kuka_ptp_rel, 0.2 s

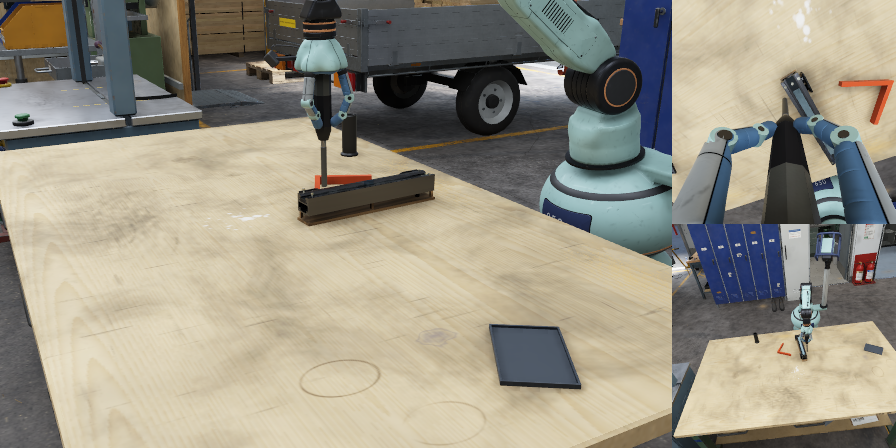R joints 9 32 57 2 81 139, 581 -87 209, -2 1 -100, -85 -53 1, 23, tips 0 -17 145, 20 9 146, -17 10 145. Torso joints 155. Base. Camera 1170 1116 489, -43 -84 -34, -89 46 -1

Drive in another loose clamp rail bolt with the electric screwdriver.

PTP_REL {A1 0.11, A2 0.53, A3 -0.60, A4 0.36, A5 -0.23, A6 1.26}
GRIP(8.4)
SET_index({index_x 0.3, index_y -0.9, index_z -1.7})
